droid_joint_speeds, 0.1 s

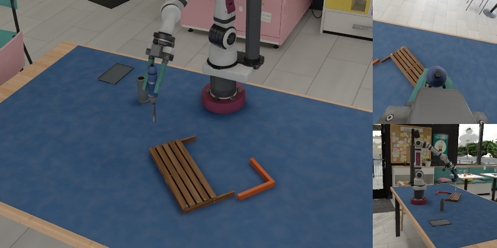R joints 18 -8 131 20 26 -50, 378 -77 275, 62 -2 -79, 5 -100 6, 30. Camera 1446 665 1130, -68 -40 -61, -46 88 -6

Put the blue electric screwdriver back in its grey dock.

[0.94, -0.04, -0.11, 0.39, 1.02, -1.58, 0.99]
